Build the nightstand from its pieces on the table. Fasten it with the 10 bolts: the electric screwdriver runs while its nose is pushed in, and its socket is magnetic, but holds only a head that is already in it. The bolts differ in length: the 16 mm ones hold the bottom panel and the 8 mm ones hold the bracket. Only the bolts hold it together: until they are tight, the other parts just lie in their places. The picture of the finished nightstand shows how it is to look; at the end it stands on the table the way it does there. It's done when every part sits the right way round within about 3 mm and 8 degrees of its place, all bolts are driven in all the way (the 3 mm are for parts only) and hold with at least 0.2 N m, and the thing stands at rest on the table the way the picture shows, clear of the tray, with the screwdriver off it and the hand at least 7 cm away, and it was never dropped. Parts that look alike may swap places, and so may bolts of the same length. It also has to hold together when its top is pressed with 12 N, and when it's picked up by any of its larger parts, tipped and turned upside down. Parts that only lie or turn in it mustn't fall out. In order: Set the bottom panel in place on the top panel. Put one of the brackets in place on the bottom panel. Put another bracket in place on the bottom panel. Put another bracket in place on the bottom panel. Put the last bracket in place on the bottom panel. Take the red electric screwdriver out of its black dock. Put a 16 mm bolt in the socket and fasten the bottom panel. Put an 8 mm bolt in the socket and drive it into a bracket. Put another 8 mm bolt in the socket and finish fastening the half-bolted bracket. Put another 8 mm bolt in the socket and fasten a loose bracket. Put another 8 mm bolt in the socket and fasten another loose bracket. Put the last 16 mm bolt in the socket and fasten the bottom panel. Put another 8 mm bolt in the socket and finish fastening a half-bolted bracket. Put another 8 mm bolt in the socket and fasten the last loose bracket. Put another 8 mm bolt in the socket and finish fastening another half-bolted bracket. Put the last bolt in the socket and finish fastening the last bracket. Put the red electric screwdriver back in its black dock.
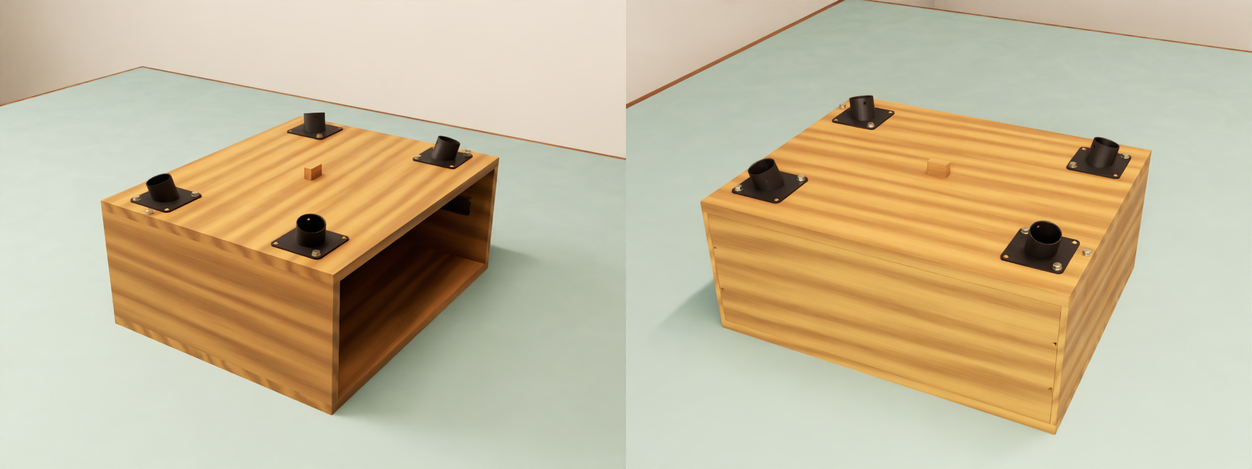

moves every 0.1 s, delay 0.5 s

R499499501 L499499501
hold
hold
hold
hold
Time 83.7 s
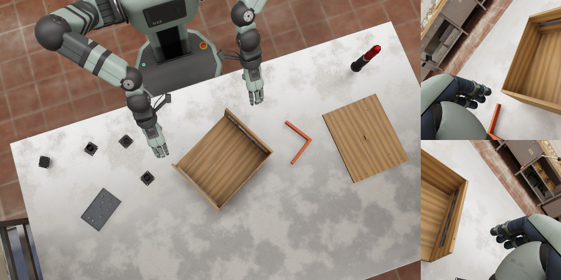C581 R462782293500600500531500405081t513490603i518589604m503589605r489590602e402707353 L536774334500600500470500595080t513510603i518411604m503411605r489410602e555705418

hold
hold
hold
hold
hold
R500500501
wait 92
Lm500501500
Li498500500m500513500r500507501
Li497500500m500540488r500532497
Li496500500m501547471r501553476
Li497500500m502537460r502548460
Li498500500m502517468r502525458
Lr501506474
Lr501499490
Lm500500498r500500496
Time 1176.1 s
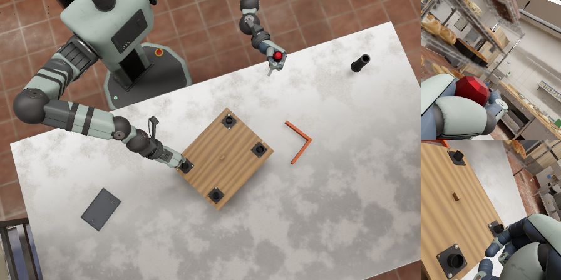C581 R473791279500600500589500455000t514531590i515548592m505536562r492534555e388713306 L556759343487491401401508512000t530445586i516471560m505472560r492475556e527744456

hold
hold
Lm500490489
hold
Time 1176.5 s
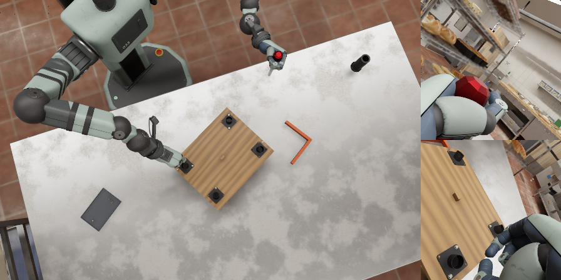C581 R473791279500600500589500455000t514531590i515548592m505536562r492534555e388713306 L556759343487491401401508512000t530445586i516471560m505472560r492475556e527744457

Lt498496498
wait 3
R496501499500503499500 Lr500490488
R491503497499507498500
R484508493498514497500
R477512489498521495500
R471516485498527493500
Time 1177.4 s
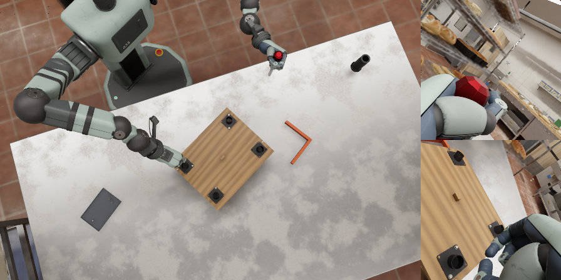C581 R473791279500600500589500455000t514531590i515548592m505536562r492534555e388713306 L556759343487491401401508512000t530445585i516471560m504472560r492475556e527744457

R467519482497531492500
R466520481496533492500
R466520482496533492500
R466520483497533492500
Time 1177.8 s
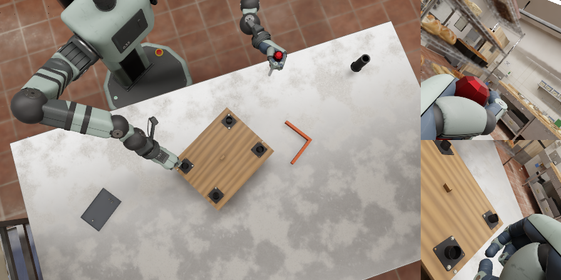C581 R469793276504600498581496442000t514531590i515548592m505536562r492534555e386713306 L556759343487491401401508512000t530445585i516471560m504472560r493475556e527744457

R466520483497533492500 Lm501490489
R465520483497534492500 Lr499490487
R466520483497534492500e535512493
R466520483496533492500 Lm500490489
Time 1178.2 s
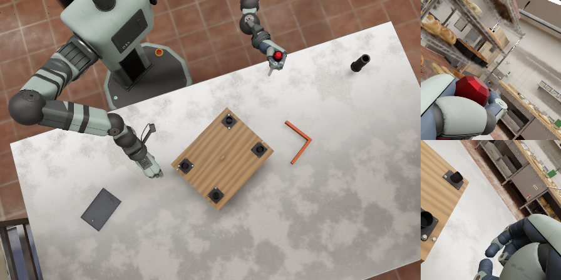C581 R455802268513599490546485412000t514531590i515548592m505536562r492534555e384714305 L556759343487491401401508512000t530445585i516471560m504472560r493475556e527744457

R466520483496533492500
R466519482497534492500
R466519482497534492500
R466519482496533492500 Lt499496498
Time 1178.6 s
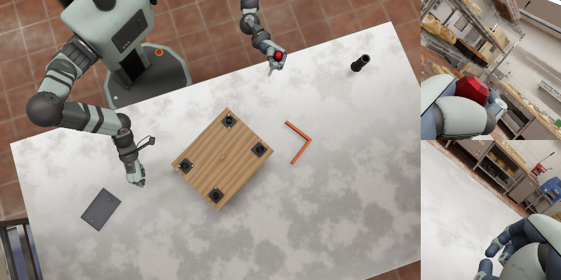C581 R441810261516596478497479402000t514531590i515548592m505536562r492534555e395715304 L556759343487491401401508512000t530445585i516471560m505472560r493475556e527744457

R465520482496533492500e514523491
R466520482497534492500
R468519482497533492500 Lm499490489
R468520482497533492500
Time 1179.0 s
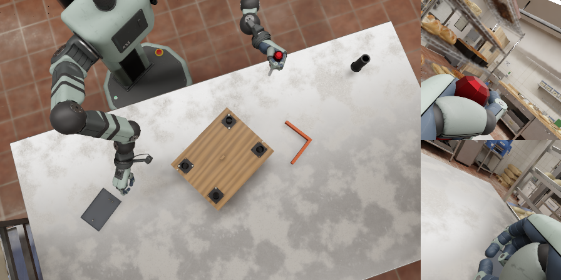C581 R427819253513593466449477417000t514531590i515548592m505536562r492534555e407723300 L556759343487491401401508512000t530445585i516471560m505472560r493475556e527744457

R467520482497533492500
R467519482497533492500
R467519482496533492500
R470518484497530493500
